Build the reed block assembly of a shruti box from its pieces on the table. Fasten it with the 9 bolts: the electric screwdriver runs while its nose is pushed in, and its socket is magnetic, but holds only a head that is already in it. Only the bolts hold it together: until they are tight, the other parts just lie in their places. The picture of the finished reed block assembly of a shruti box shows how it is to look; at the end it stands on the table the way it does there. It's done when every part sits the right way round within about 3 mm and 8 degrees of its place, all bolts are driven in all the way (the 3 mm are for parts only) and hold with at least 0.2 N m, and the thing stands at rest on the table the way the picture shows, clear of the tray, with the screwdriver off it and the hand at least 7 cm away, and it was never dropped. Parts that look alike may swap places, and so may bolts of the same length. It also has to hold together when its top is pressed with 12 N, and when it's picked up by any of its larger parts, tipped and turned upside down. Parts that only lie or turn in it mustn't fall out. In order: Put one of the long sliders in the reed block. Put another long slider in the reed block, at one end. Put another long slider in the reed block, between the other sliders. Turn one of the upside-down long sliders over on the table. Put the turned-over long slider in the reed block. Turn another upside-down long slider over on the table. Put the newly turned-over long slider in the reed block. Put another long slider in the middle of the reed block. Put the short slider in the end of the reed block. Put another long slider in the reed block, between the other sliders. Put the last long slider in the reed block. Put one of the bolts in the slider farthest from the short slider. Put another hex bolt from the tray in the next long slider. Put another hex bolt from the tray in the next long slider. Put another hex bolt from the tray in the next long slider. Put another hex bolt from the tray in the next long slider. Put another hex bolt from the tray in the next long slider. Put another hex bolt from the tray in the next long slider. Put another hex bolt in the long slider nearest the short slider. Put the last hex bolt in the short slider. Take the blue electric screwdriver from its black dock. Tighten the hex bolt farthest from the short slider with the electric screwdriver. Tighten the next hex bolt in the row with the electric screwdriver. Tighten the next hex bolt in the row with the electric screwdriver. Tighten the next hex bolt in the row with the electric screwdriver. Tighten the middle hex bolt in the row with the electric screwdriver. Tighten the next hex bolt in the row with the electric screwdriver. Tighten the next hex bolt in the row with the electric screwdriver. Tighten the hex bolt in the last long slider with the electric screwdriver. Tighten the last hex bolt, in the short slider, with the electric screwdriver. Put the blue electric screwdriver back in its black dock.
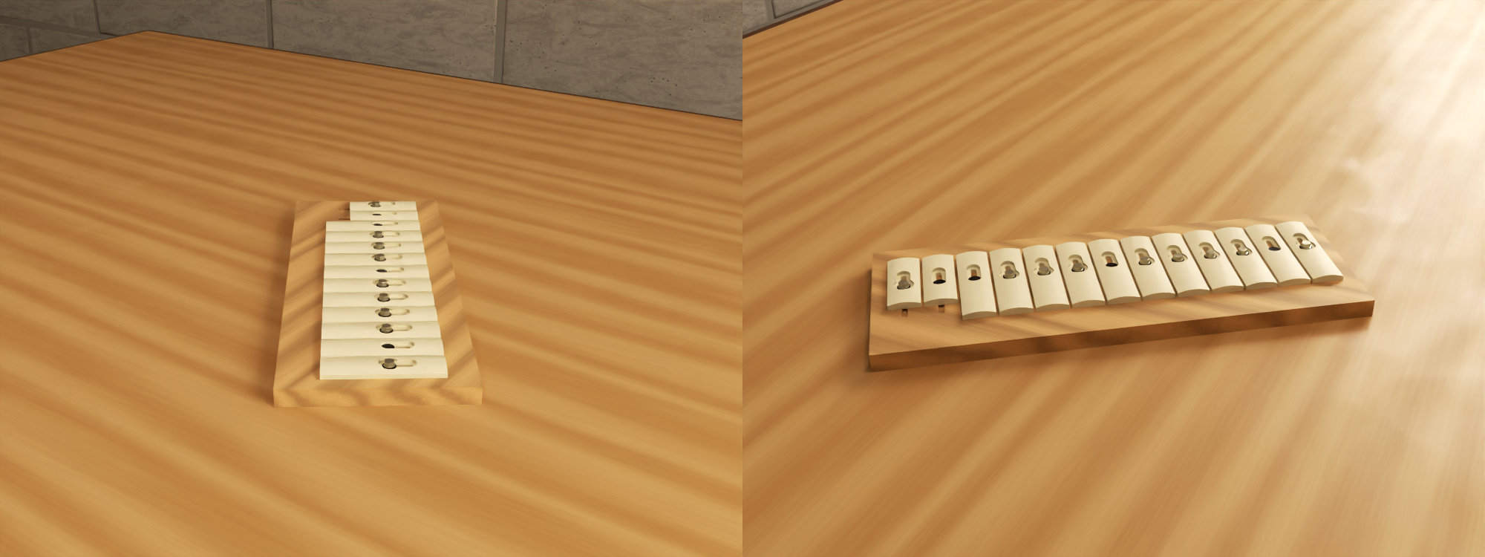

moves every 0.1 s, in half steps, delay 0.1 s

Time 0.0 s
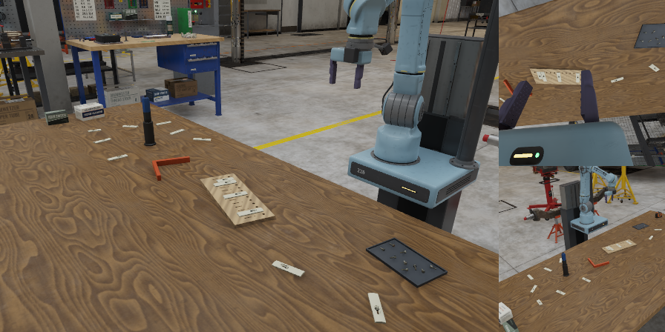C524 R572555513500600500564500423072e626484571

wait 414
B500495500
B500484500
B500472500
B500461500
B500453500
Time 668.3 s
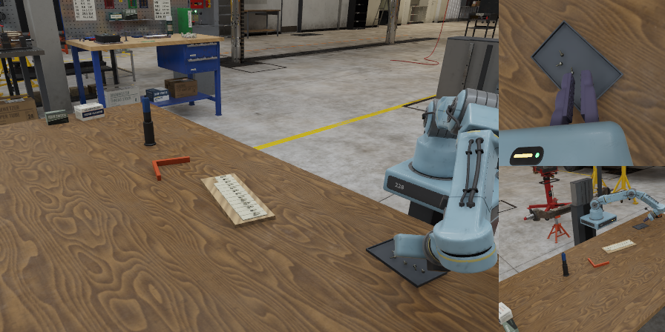C524 R597626426509562578599501488010e623557454

R514532489
R505520496
hold
R500502500
hold
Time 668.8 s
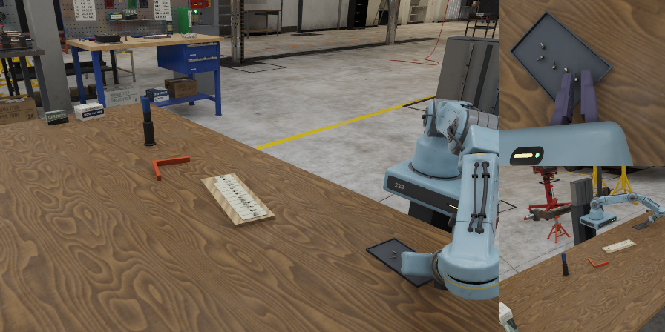C524 R600632424511559580599500486010e624567451

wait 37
R497504502501502502500
R492508503501504502500
R492510503502506499500
R495510504
R497510502500502500500
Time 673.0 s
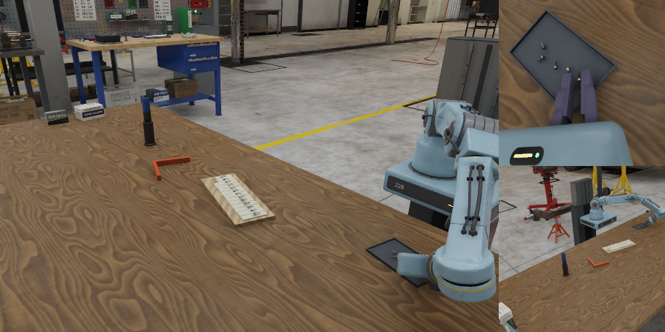C524 R599633425514558580599500483010e623569451

R498508501
R500508500
R500508500
hold
R500502500500500500496
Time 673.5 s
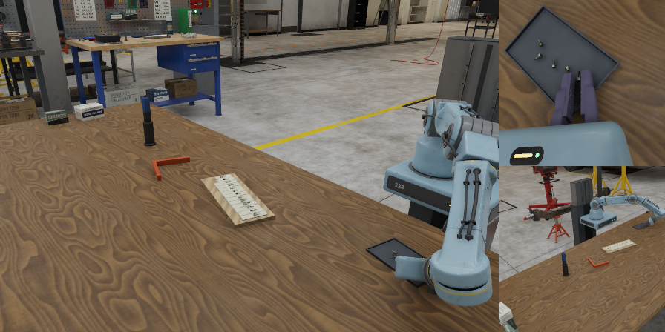C524 R599635425514558580598500483010e622571451

hold
hold
R500502500500500500497
hold
hold
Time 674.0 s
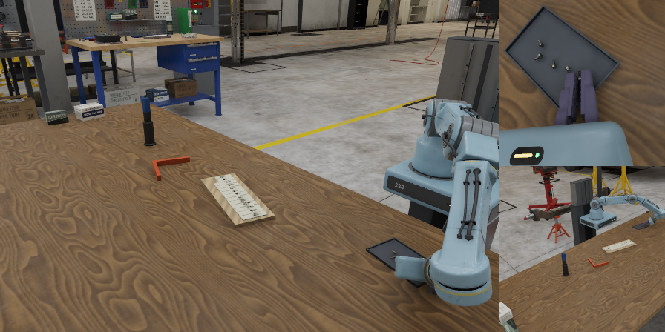C524 R599635425514558580598500482006e622571451

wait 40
R500498500
R500492500
R497480502
R490470507496498501500
R473460520490496503500
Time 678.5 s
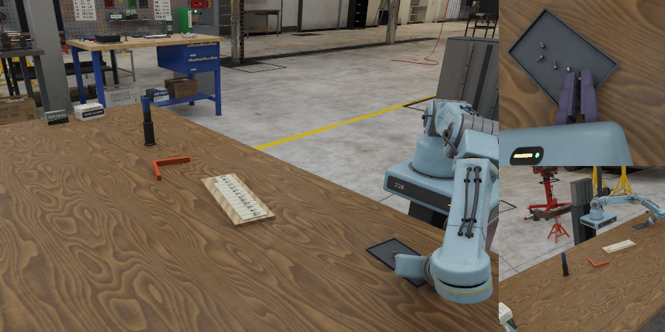C524 R598633425514558580598500482006e622569452

R456454535484492502500
R441458548477490502500
R432464555472488503500
R425470557472488503500
R422476560471486504500
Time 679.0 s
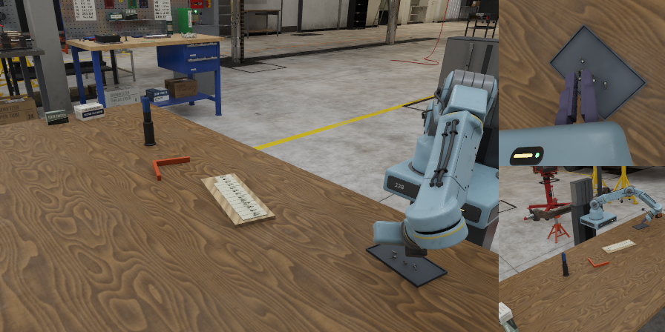C524 R586623436507571570599500490006e617545461

R422482560470486503500
R422484560468486501500
R422488560470486500500
R422488560470488500500
R424492559470488500500
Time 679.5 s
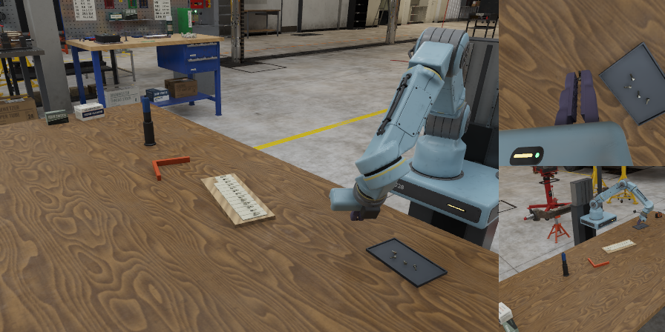C524 R564618452499588547600500503006e607526479

R422494560470486500500
R424496559470486497500
R424498559472488496500
R422500560472488496500
R424502559469488495500
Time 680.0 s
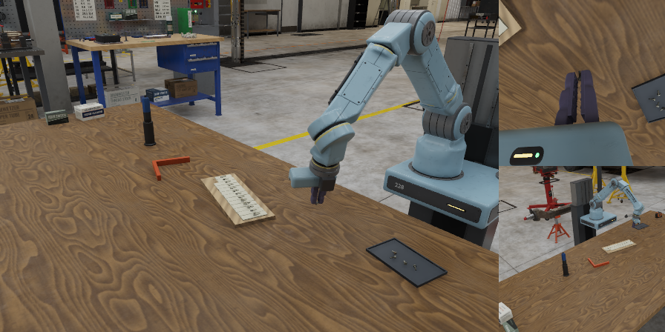C524 R543617468497598521599500515006e595518500

R422504560469488495500
R422506560471488494500
R422508560472486493500
R423512561472486493500
R425514560471488491500
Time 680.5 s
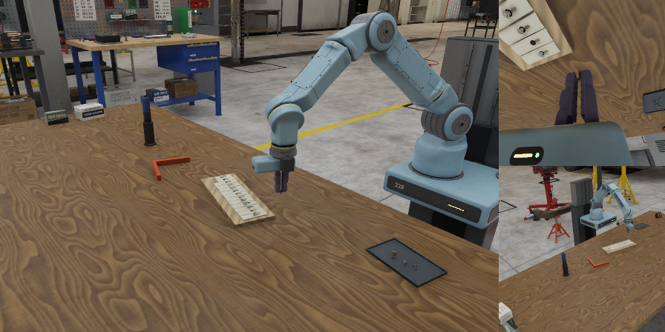C524 R522618484502600494596500527006e579522522

R425518560473488490500
R427524556473488490500
R432530553476490491500
R442534545480492493500
R457536532485494493500
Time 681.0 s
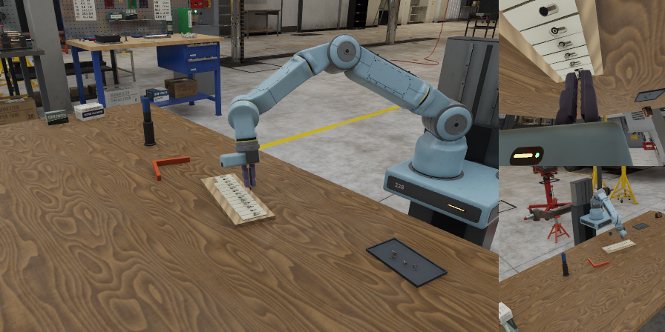C524 R502623500512595471592500538006e564540542

R474534522492496496500
R488528511496498498500
R498512501
hold
hold
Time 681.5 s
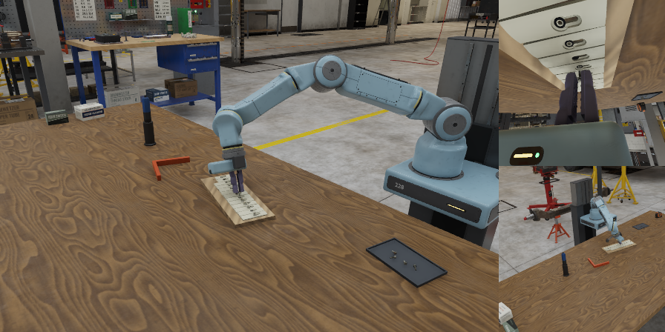C524 R495630505517592464591500541006e559552546

R500500500
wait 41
R500502500
R500504500497498500500
R500504500
R501504502
R500504500
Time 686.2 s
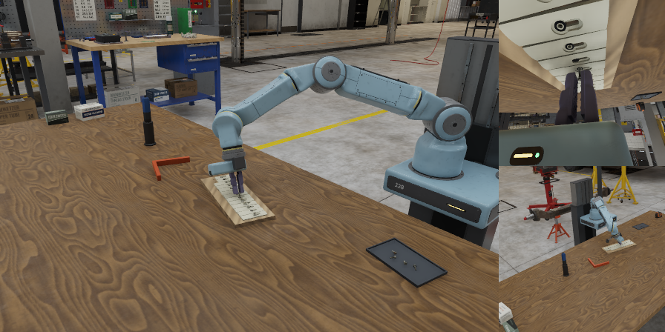C524 R495631505517591463591500542006e558553547

R500502500
hold
hold
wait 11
R500500500502500499500
R500500500503500498500
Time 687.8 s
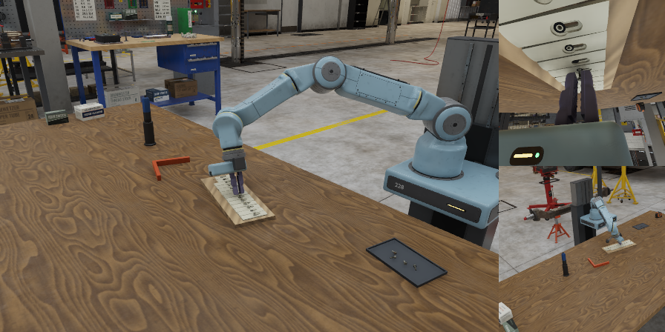C524 R495632505517591463591500542006e558553547

R500500500504500499500
hold
hold
hold
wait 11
R500506500
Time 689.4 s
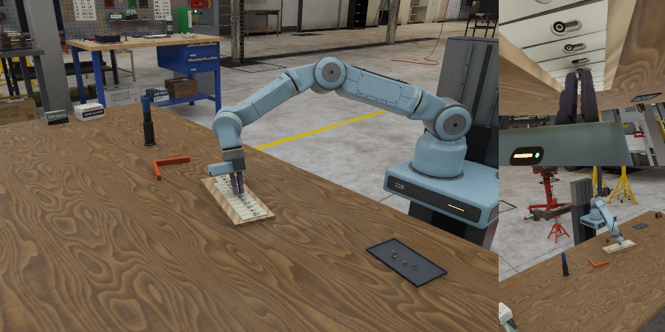C524 R495632505517592466591499542006e558553545

R500510500
hold
hold
R500500500
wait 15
R500500500500500500504
hold
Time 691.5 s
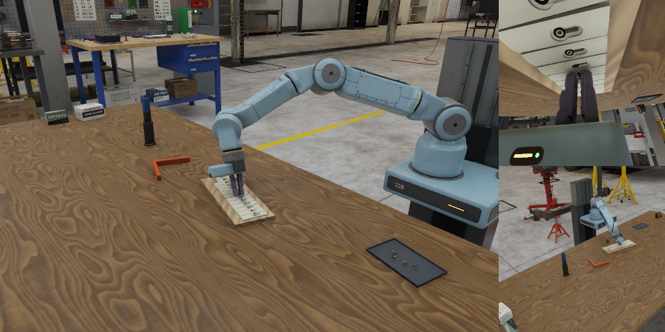C524 R495633505517592466591499542006e558554545

hold
hold
R501498502
R503496500
R500494500
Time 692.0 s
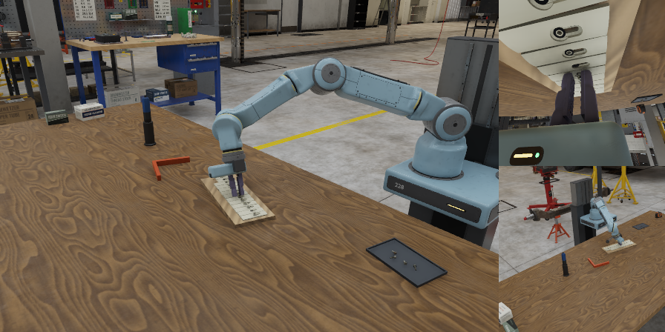C524 R496633505517592466591499542010e558554546

R500494500
R500498500
hold
hold
hold
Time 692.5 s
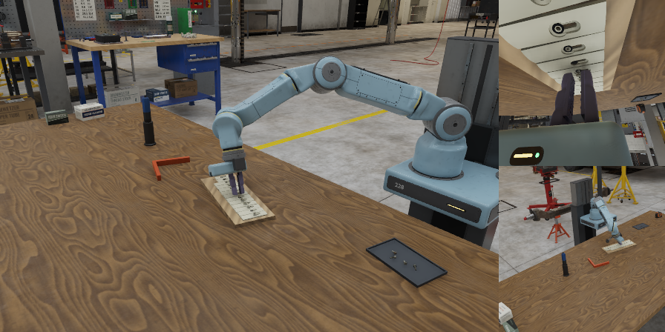C524 R496632505517592466591499542010e558553546

hold
hold
hold
hold
hold
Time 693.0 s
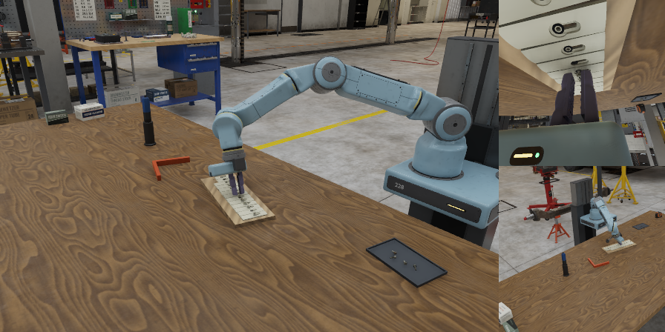C524 R496632505517592466591499542010e558553546

hold
hold
hold
hold
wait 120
R500496500
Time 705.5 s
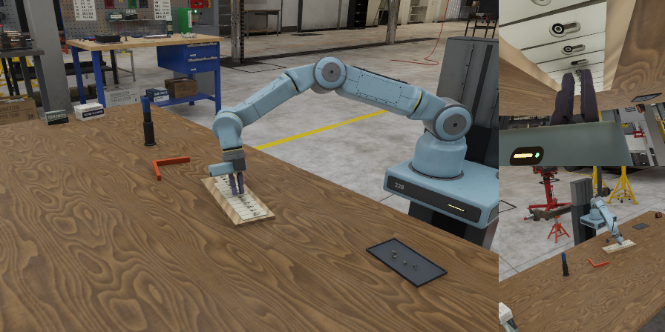C524 R496632505517592466591499542010e558553546

R500492500
R502484499
R506476495
R521466487507500502500
R537456476515502507500
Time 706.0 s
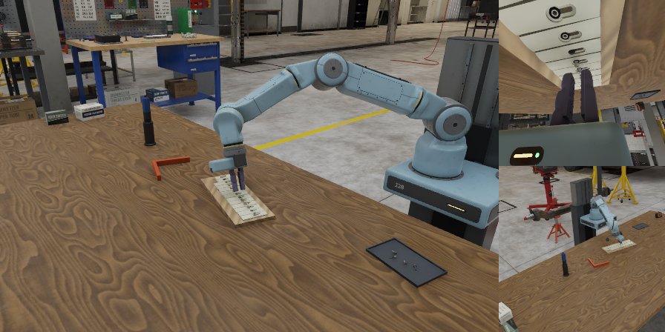C524 R497628504517592466591499542010e559551546

R553456461520504510500
R566462454526504511500
R573470451528504511500
R573478451528504511500
R576484451528504511500
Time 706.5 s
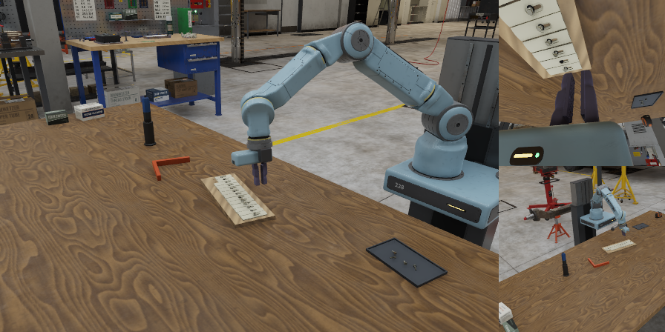C524 R513618493507599486592499538010e571529534

R578488447531504512500
R580490446531504512500
R581492445531506512500
R578496447530506510500
R577498446532504509500
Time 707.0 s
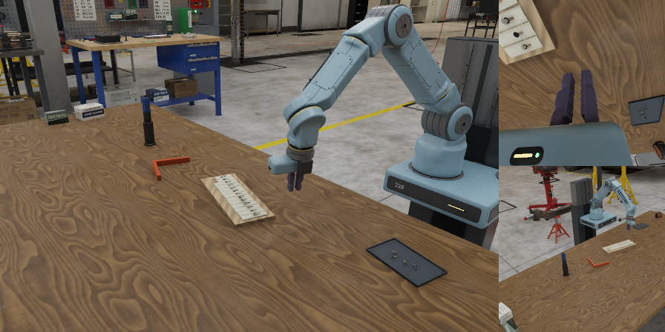C524 R535615479496599514594500533010e588516513

R578500445533504511500
R578500445533504511500
R578504445532504509500
R578508445532504509500
R578512445532504509500
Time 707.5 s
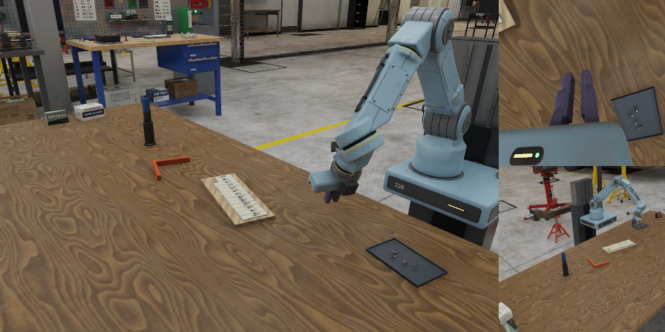C524 R556615464488590542596500529010e604517492

R578514445532506509500
R577516446532506509500
R577520446533504508500
R574528448530504507500
R572536452529504506500
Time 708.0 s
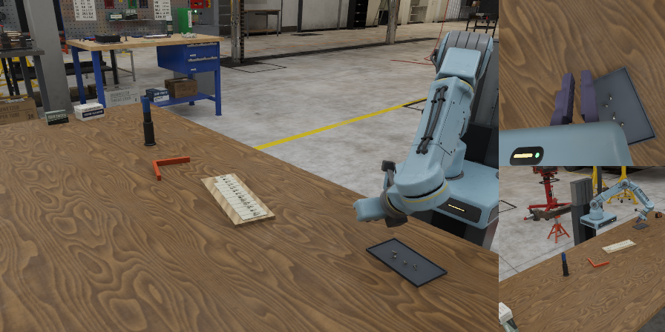C524 R577620450483572567597500525010e618529471

R559540462524504505500
R541544472517502503500
R525538484511502502500
R511530492
R503516498
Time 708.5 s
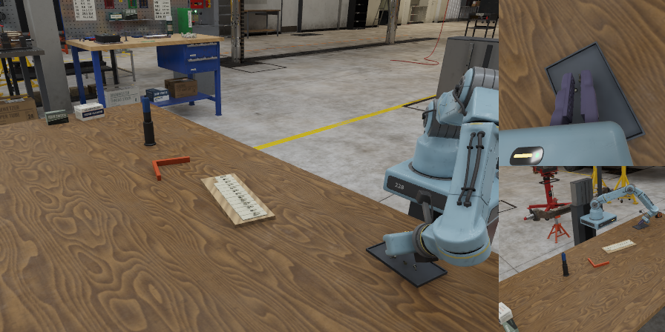C524 R590630442482559579598500522010e626546457

R500508500
hold
hold
hold
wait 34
R498504501501496502500
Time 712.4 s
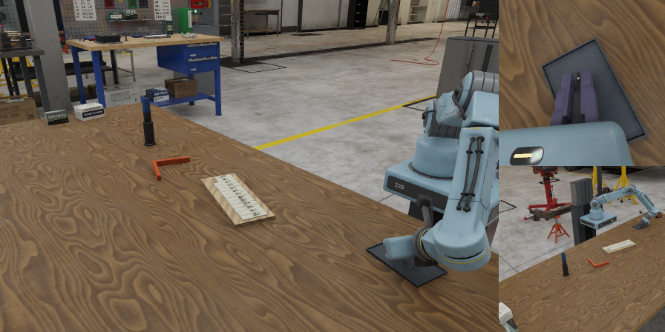C524 R590631442483559579598500522010e626548457

R495508504501494502500
R495510504500494500500
R495510504500494500500
R498510501
R500510500
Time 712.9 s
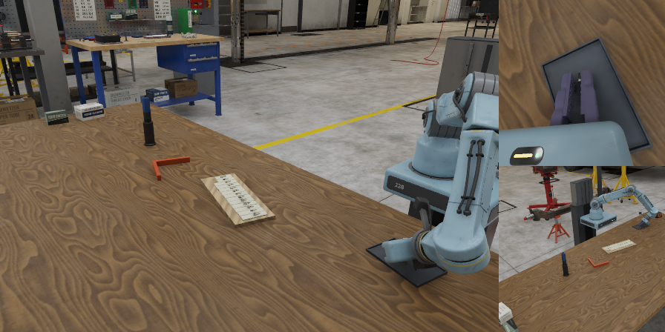C524 R589634442478559578596500527010e626548456

R500508500
R500506500
R500504500
R500502500500500500496
hold
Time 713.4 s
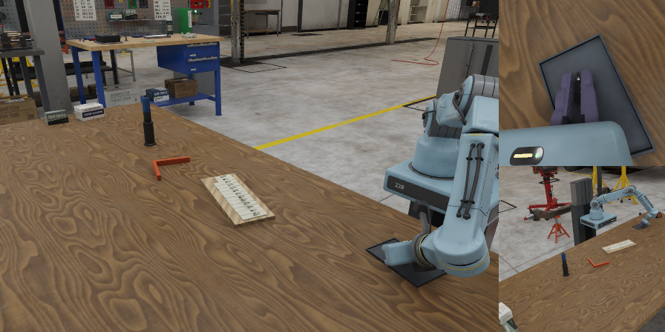C524 R589635442478559578596500527010e626549456

hold
R500502500500500500497
hold
hold
hold
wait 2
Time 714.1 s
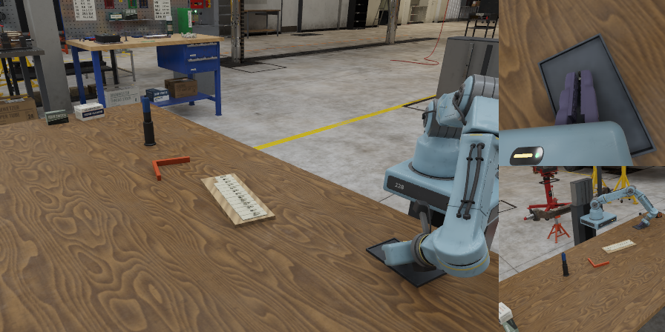C524 R589635442478559578596500527006e626550456

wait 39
R500498500
R500494500
R498484501
R494472505499500498500
R481462514493498498500
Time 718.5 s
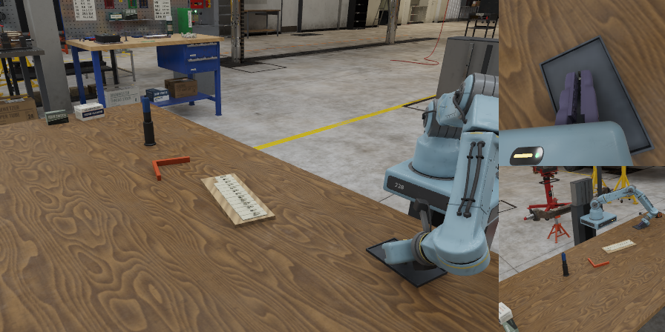C524 R589634442478559578596500527006e626548456

R461456528485498496500
R444454542478498494500
R432460553474498492500
R427468556470498490500
R424476556470498490500
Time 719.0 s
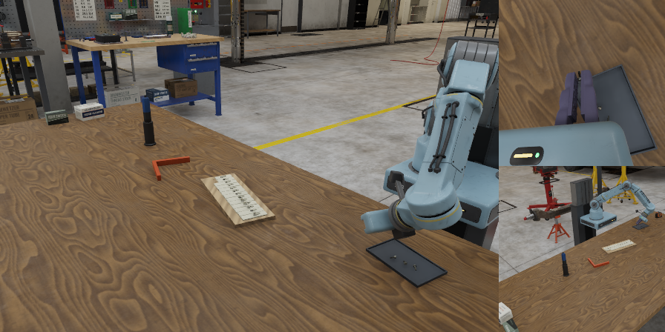C524 R577623451480571568596500529006e619532468

R421480558470498490500
R422482560470496490500
R422484560470496490500
R421488558469498488500
R419494559469498488500
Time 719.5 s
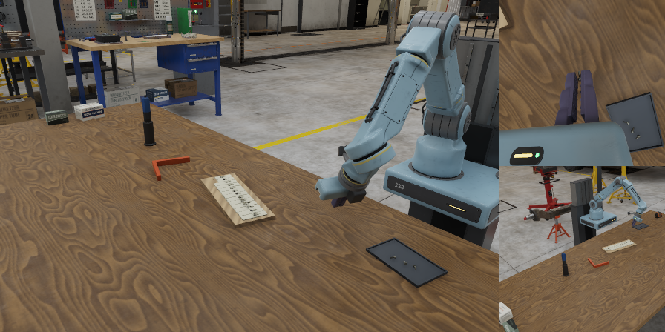C524 R556617467487589544595498532006e604518489

R422496560470498490500
R422496560470498490500
R419498562469496488500
R419502559469496488500
R419504559471498487500
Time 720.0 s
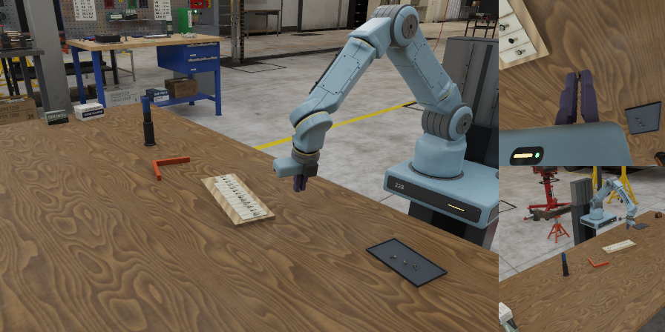C524 R534616483497598517594497535006e589517512

R421508561471498487500
R421512558471498487500
R419514559471498487500
R423518557471498487500
R425522557471498487500
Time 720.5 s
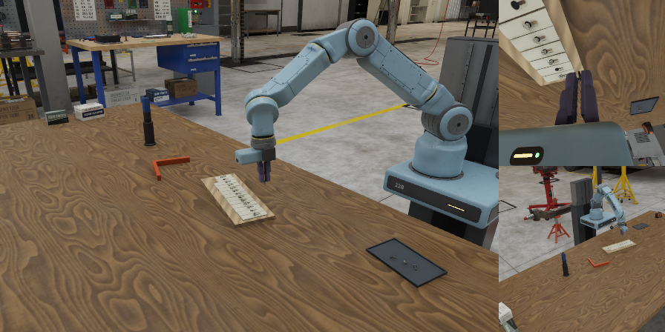C524 R512618499509599490592496538006e572528534

R425528557472498489500
R436534547476498491500
R450540540481498491500
R469538525488498494500
R484532512493500498500
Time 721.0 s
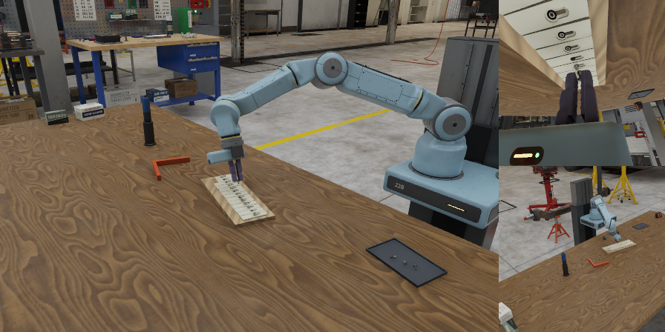C524 R494625512519593469591496541006e558553548

R495518504
R498508501500500500500
hold
hold
hold
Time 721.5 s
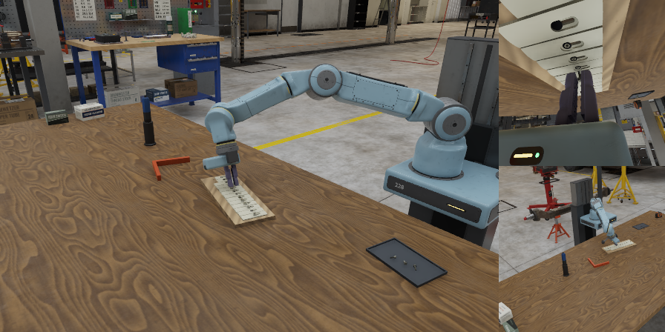C524 R491631515521591465591495542006e556559549

hold
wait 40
R500502500499500498500
R499504498500500497500
R499506498500500497500
R499506498
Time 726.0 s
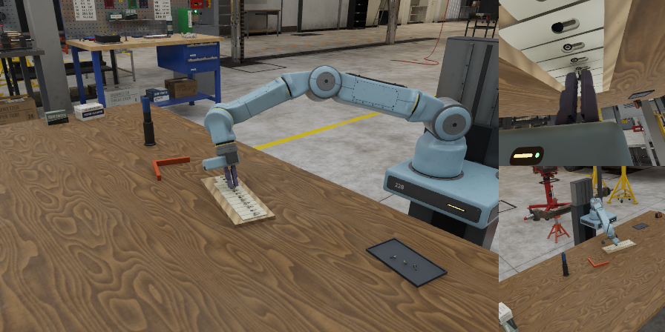C524 R491631514522591465591494542006e556560548

hold
hold
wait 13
R500500500499500498500
R501500502493500498500
R501500502492500499500
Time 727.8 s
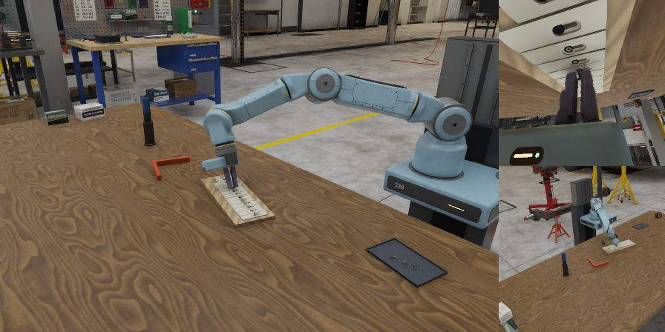C524 R491632514523590464591494542006e556562548

R501500502494500499500
R502500499497500500500
R500500500
hold
hold
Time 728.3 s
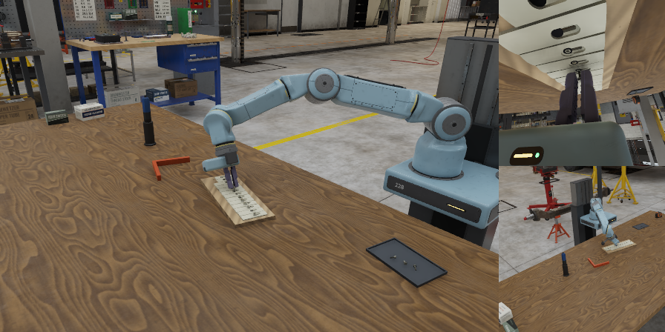C524 R491632515523589460591495542006e556562550

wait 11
R500504500
R500508500
hold
R500502500
hold
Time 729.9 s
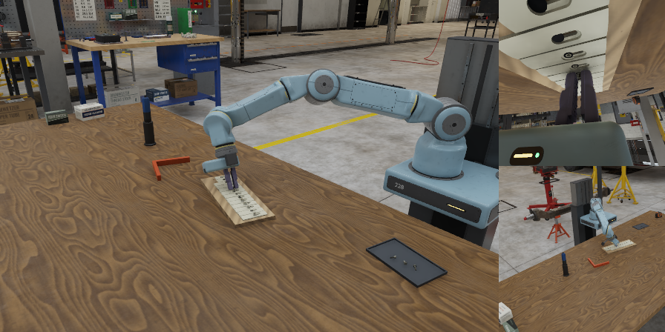C524 R491633515523589460591495542006e556563550

hold
hold
hold
hold
hold
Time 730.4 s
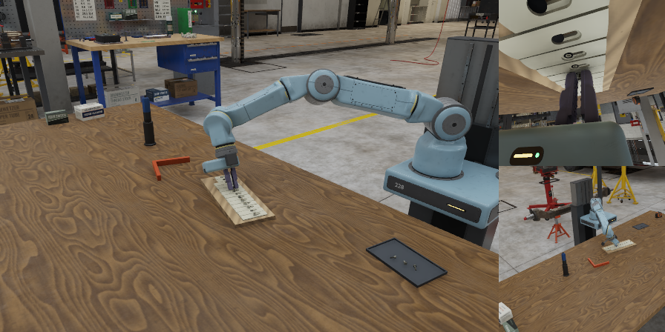C524 R491633515523589460591495542006e555563550

hold
hold
hold
hold
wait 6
R500500500500500500504
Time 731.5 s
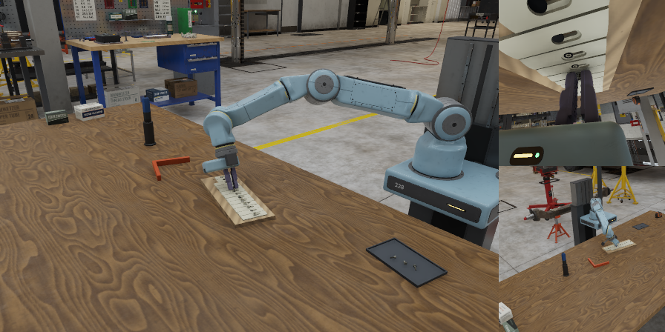C524 R491633515523589460591495542006e555563550

hold
hold
hold
R503498500
R503496500
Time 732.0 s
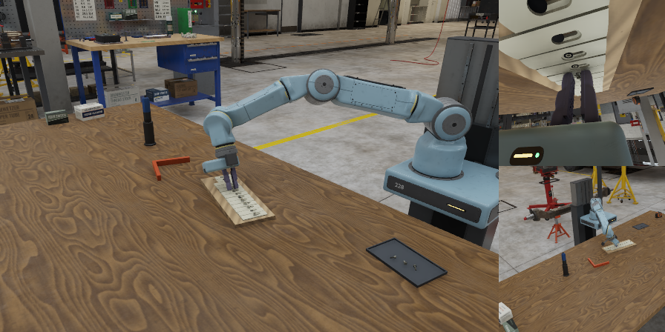C524 R491633515523589460591495542010e555563550

R501494502
R498496501
hold
R500500500
hold
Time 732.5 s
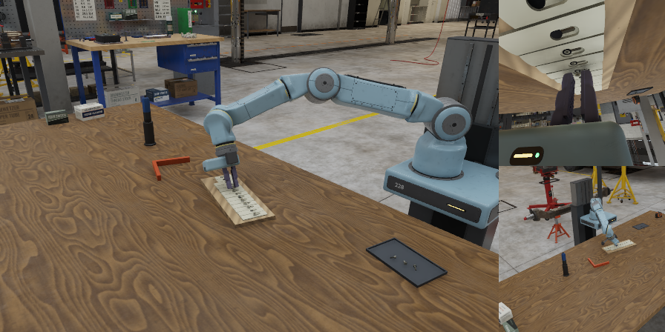C524 R491632515523589460591495542010e556562550

hold
hold
hold
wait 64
R500496500
R500490500
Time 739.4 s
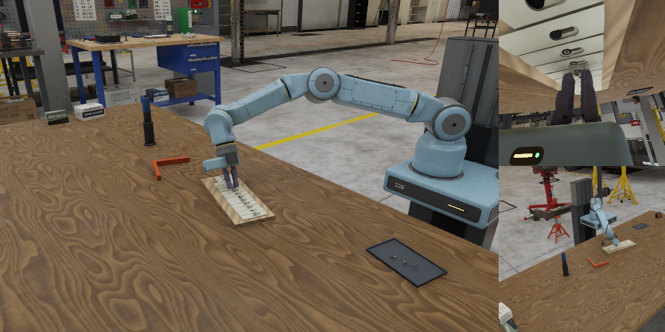C524 R491632515523589460591495542010e556562550

R503482498
R508474494503498500500
R520464483508492504500
R536458468515486507500
R552458456520480510500
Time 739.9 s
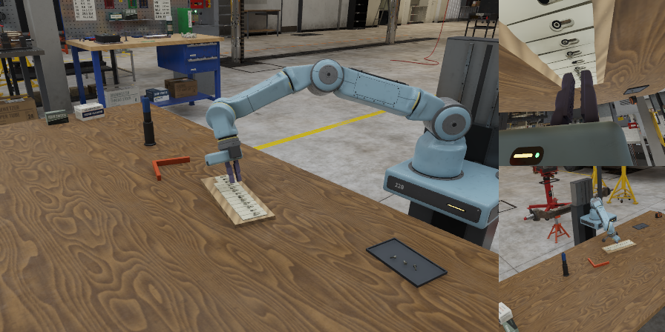C524 R495625512523591465589495545010e558555549

R562466452522478513500
R565474450522478516500
R566478449523476518500
R565484450523476518500
R564486448521476519500
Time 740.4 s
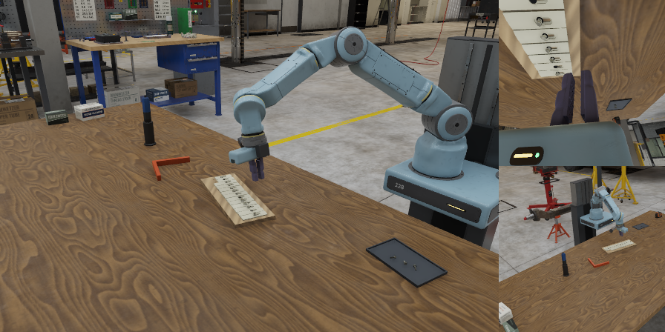C524 R512617499514598489578496562010e569532538

R564490448519478519500
R565490450520478520500
R564492448518476521500
R562494447518476521500
R564498448517476523500
